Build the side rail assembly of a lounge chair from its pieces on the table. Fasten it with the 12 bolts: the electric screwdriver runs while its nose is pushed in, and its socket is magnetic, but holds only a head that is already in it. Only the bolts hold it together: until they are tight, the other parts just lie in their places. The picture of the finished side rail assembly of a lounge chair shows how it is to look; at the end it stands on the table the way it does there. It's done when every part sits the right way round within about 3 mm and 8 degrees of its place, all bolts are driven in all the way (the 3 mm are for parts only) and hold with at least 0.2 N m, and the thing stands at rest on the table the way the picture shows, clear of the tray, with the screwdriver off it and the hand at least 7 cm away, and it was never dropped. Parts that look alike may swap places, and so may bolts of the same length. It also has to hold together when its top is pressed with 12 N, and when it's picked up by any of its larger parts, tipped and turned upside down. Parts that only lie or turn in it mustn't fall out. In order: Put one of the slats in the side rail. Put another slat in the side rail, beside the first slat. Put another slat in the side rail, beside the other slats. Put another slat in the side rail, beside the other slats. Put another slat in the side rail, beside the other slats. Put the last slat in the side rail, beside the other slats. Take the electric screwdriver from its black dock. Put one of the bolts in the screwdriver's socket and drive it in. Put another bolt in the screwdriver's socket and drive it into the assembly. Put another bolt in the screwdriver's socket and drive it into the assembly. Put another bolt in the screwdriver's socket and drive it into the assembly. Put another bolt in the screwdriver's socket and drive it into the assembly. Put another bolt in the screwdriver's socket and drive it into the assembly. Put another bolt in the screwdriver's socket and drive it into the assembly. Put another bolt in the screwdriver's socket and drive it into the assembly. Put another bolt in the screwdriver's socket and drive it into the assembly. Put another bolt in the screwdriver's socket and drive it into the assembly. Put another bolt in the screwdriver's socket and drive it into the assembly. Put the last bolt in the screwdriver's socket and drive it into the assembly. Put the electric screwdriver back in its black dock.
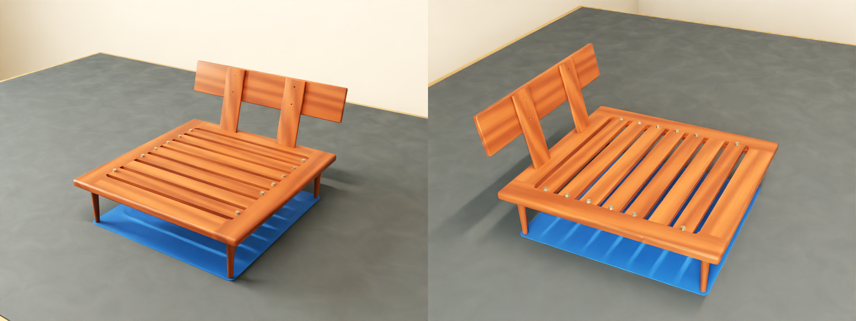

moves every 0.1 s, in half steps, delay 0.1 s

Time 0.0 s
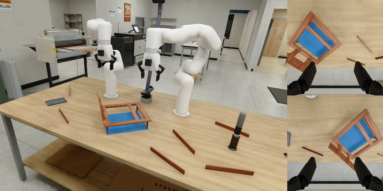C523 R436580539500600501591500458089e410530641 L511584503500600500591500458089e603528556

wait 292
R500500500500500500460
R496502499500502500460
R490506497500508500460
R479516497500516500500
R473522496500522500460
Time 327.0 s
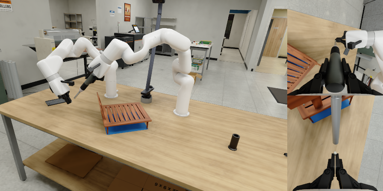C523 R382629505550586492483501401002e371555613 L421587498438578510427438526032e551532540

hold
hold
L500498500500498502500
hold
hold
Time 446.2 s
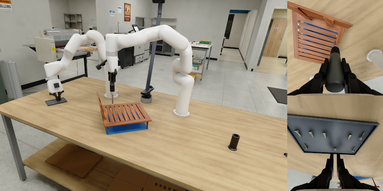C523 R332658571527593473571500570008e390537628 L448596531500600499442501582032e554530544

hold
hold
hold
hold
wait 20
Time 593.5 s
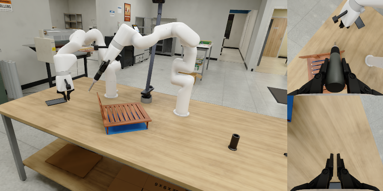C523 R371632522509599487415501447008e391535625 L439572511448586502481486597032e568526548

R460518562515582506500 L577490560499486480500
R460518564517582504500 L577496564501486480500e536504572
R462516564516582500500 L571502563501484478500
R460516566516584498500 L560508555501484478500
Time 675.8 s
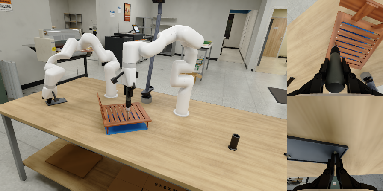C523 R315661565470593522441500420003e379545626 L480602485499600499442501582032e570526542

L502480500
L500464498502498502500
L499450496504496503500
L503446494507492505500
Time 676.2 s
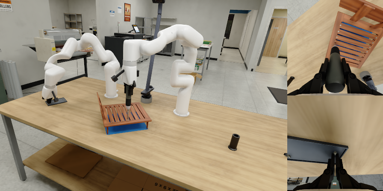C523 R315661565470593522441500420002e379545626 L480598484498600499442500581032e569526544

R500500500 L503436492509488509500
R500498500 L501430490511484511500
R502492500 L497430490514480514500
R500484500 L487434492515478518500
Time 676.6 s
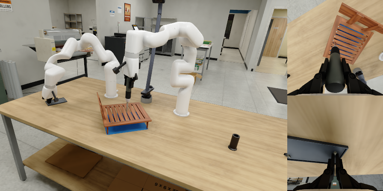C523 R315661565470593522441500420002e379545626 L480586483492600505435491576032e570526545

R500476500 L471440496515476520500
R502470500500500498500 L454452504515478520500
R509464491497498496500 L439464510513478522500
R517464480495496493500e522482499 L424476518511478523500
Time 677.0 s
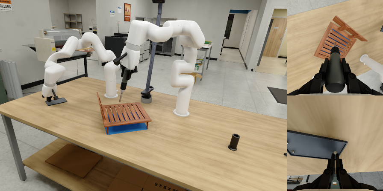C523 R315656565470593522441500419002e382542627 L475573482476596513426473562032e570526542

R528466470494494489500 L408488524509478521500e501506466
R539468459492492485500 L399498528509480521500
R554474448487488481500 L399502530509480521500
R563478441487486478500 L399506532507480521500
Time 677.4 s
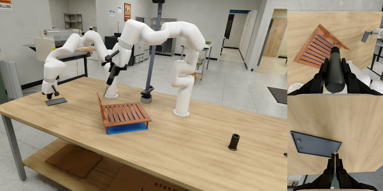C523 R322648558476596516445500417002e386539627 L456571487460590516423457547032e570528534

R572480432486486474500 L404514533505482522500
R577480425484486470500 L409526530505482520500
R577482427484484470500 L421536527502484518500
R577484429486484470500e471524498 L434540523502488516500
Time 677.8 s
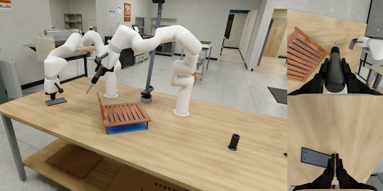C523 R337644544493600504454500411002e384541629 L435574493446583513424445533032e566531528

R575482427488484469500 L450542517502492512500
R573482428488484469500 L461540509501494508500
R573480426490484469500 L471532508501496506500
R577476423490484469500 L483520506
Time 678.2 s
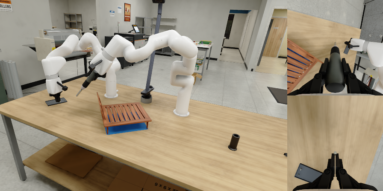C523 R353640529516599495465500406002e378546628 L423583497438578510426438527032e560534523

R575478429492484471500 L490510503
R570482438492486471500 L494506501
R567484443495488474500 L498502498
R556484452495490480500
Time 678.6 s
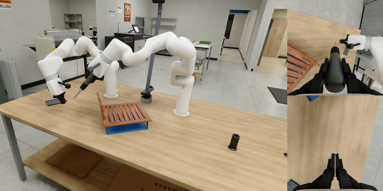C523 R370635513538592491477501403002e370555621 L420587498437577510427437526032e558535522

R544482464496492486500 L500498502
R533482473497496490500
R522482487499498494500
R515486494
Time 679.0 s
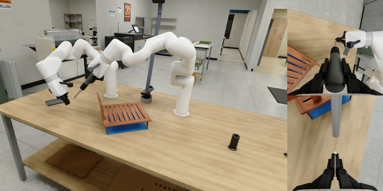C523 R380631505549587492483500402002e367559614 L420587498437577510427437526032e558535522

R506490499
R504494501
hold
R500500500
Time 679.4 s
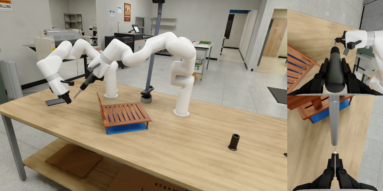C523 R382629504550586492483501401002e368559614 L420587498437577510427437526032e558535522

hold
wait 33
R504496499
R506492499
R510486499
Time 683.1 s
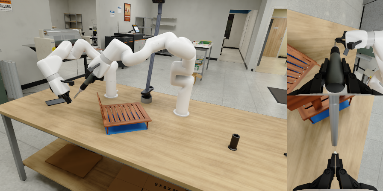C523 R383628504550586492483501401002e368559614 L420587498437577510427437526032e558535522

R512484498
R512484498
R508488499e508488501
R506488501
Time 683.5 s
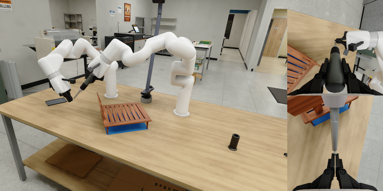C523 R385625504550586492483501401002e369557614 L420587498437577510427437526032e558535522

R506490499
hold
R502496498
R504496499
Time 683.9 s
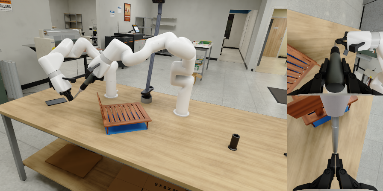C523 R386623504550586492483501401002e370556614 L420587498437577510427437526032e558535522

R506496499
R506496499
R506498499
R506500499
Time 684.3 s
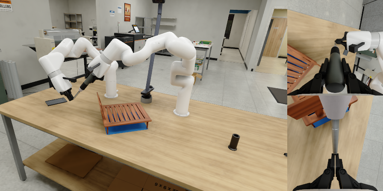C523 R386623504549587492483501401002e370555614 L420587498437577510427437526032e559535522

R506500499
R504498499501500508500
R504496499502498514500 L498500500496502503500
R502492500502498516500 L498498500489512506500
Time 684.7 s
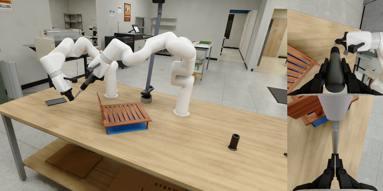C523 R387623504546589493483501402002e371555614 L421587498438578510426438526032e558535522

R502494502502500514500 L496502503481524507500
R502494502502500512500 L498502500477528507500
R502496500501500508500 L498502500477528507500
L498500500475528507500
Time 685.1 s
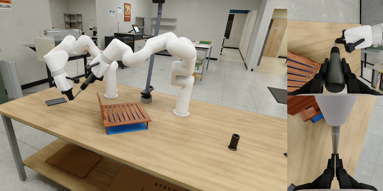C523 R387622504537593494483500401002e374550614 L421587498437577510435441547032e559535521

L496500501474530505500
L496500501476530505500
L498498498477530507500
L500500500477530507500e506508481
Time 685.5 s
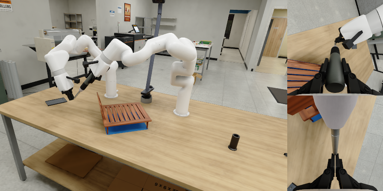C523 R387622504536593494483500401002e375550613 L420587498437577510450450570032e560536519

L498500502476528505500
L498500500476528505500
R502498500500500502500 L498500498477530507500
R500496500503500506500 L498498498477530507500
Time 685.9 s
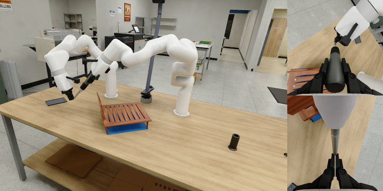C523 R387622504536593494483500402002e375550614 L420587498437577510469463587032e560537516

R500494500503498510500 L498498500476530505500
L498498500476528505500
L500502500479524507500
L500502500486516504500
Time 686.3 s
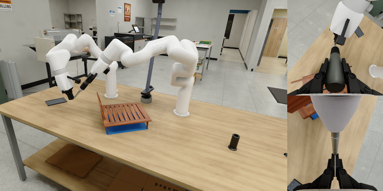C523 R387622504531595496483501401002e377548613 L420587498436576511491479597032e561539514

hold
hold
hold
hold
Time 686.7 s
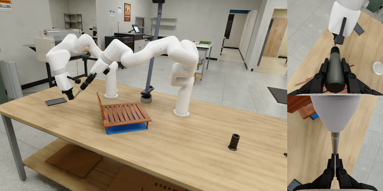C523 R387622504531595496483501401002e377548613 L420587498436576511495482598032e561539513

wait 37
R500500502500500500514
R500500502500500500503
hold
hold
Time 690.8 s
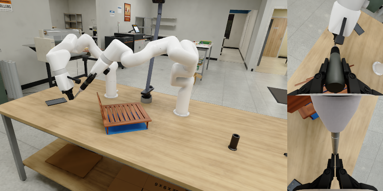C523 R387622504531595495483501401007e377548613 L420587498436576511495482598032e561539513

L498496500500500502500
R498502500
R498504500 L502496500
R494508501 L506492499
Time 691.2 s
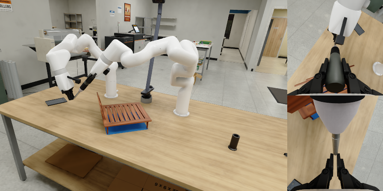C523 R387622504531595496483501401008e377548613 L420587498436576511495482598032e561540513

R491510505500502502503 L510486497
R482516515501506504503 L513476494500498500500
R475520526501508506503 L518466496500498498500
R463524543501512510503 L528454496499496496500
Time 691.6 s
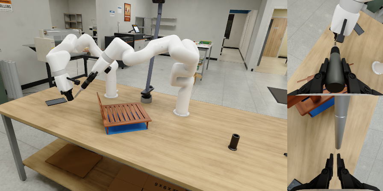C523 R384625506529596495481501402012e377548614 L423584497436576510494482598032e563538514

R457524556502516514497 L538448497499494492500
R451528569504520518500 L546444496498492488500
R452530579507522519500 L554448495498490484500e523476537
R453530585507524521504 L563456492498486482500
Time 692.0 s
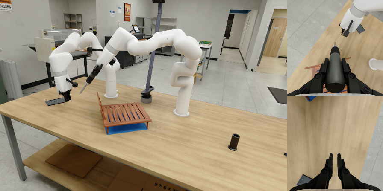C523 R374631519517598495468500405011e381543623 L431573497442581506488484598032e568533520

R450530591509526521500 L575466490499482478500
R450528591511526519500 L582484491501482476500
R445528590513526520500 L589496488501480474500
R441530591513526520500 L591506486502480469500e520490532
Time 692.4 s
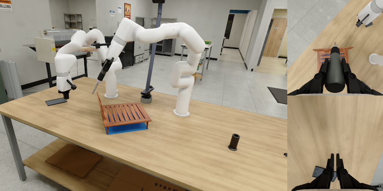C523 R363637539501600500450501413005e391536632 L448567495455590499473488596032e573528532

R443528590513526520500 L593506488502480469500
R445526590515526518500 L591510486502480471500
R449526587515526518500 L589518488504480473500
R451526587514526516500 L583530487507482475500
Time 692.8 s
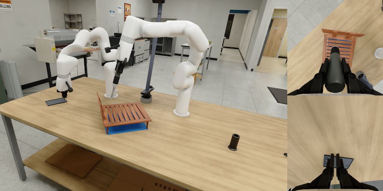C523 R350643559488599512434501425005e401532634 L467570492477597495457494590032e579527535

R457526584516524516500 L574540482505484477500
R458528578516522514500 L565552485505486479500
R466534565513518510500 L553556489506488483500
R472532548509514509500 L537558489505492489500
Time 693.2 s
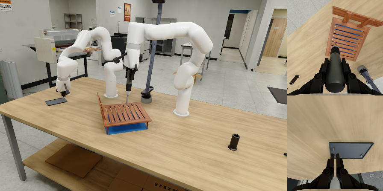C523 R341650577481595525421501438005e405529629 L482579490493600497446499584032e584527533

R480530533507510507500 L526560486503494492500
R489524520 L519554491501496494500e499498504
R497520508502502502500 L514542496501498496500
R500514502 L506528499
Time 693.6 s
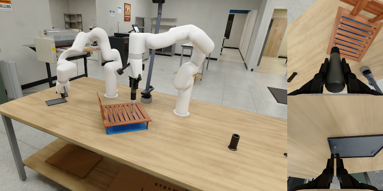C523 R337656584479593531418500443005e400531629 L487592488498600499443500582032e585528533

R502510498 L502518498500498500500
L498510500
R500500498 L498504500
hold
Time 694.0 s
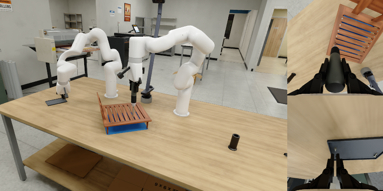C523 R337658583479593531417500444005e397533630 L488596487499600499442500582032e585528533

hold
hold
hold
hold
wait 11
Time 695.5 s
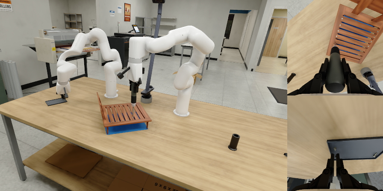C523 R337657583479593531417500444005e397533630 L488596487499600499442500582032e585528533

hold
hold
hold
hold
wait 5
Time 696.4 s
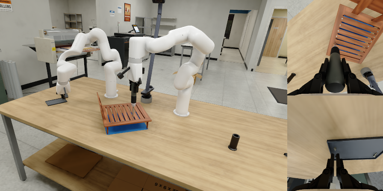C523 R337657583479593531417500444005e397533630 L488596487499600499442500582032e585528533

hold
hold
hold
hold
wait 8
